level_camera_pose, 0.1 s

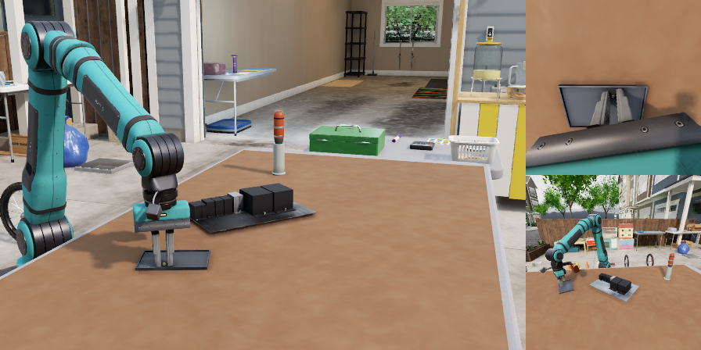R -209 459 1086, 0 100 0, -97 0 -25, 13. Camera 475, 0 25 97, 100 0 0
R448615522500600500403500475013

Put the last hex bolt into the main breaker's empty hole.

R448615522500600500403500475000
